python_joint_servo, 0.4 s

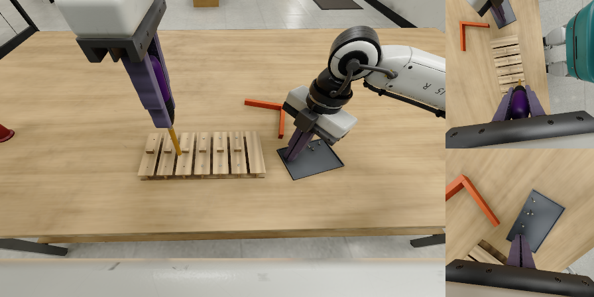R joints 78 48 -77 114 -92 95 119, 404 -180 19, -4 6 -100, -81 -59 0, 2. L joints 107 29 -73 108 112 -108 -5, 362 95 212, 1 0 -100, -100 0 -1, 31. Torso joints 219. Base. Camera 142 0 417, 58 0 -82, 0 -100 0
right.servo_j([1.368, 0.829, -1.348, 1.984, -1.606, 1.655, 2.086])
right.gripper.move(0.002)
left.servo_j([1.863, 0.506, -1.278, 1.885, 1.960, -1.889, -0.091])
left.gripper.move(0.031)
torso.move(0.219)
base.move(0.000, 0.000, 0.000)

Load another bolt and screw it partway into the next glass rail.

right.servo_j([1.368, 0.830, -1.348, 1.985, -1.605, 1.655, 2.085])
right.gripper.move(0.006)
left.servo_j([1.864, 0.505, -1.277, 1.883, 1.961, -1.890, -0.091])
left.gripper.move(0.000)
